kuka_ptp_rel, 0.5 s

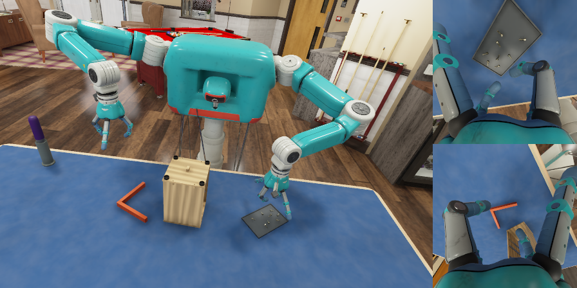R joints 85 85 -87 127 97 -75 -39, 361 -325 229, -1 1 -100, -11 99 1, 63, tips 0 -38 119, 95 0 109, 0 38 119, -95 0 110. L joints 61 56 -74 107 -106 77 5, 419 246 84, 0 0 -100, 52 -85 0, 24, tips 0 18 111, 96 0 108, 0 -19 111, -92 0 112. Torso joints 471. Base. Camera 1038 39 695, -83 -1 -55, -9 99 11

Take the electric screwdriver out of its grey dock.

R: PTP_REL {A1 -1.97, A2 13.66, A3 -3.24, A4 -2.65, A5 1.88, A6 2.13, A7 33.28}
L: PTP_REL {A1 -0.29, A2 -0.23, A3 -0.20, A4 -0.36, A5 -0.30, A6 -0.32, A7 -0.13}
SET_torso({t1 3.3})
